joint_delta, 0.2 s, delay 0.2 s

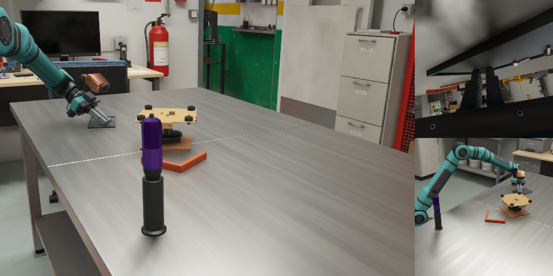R joints -61 33 83 -51 89 122, 609 629 18, 54 -61 -58, 75 67 0, 8. Base. Camera 198 -794 398, 49 82 -29, 86 -51 2

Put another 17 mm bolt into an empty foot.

R501490495504500486492 B500500500
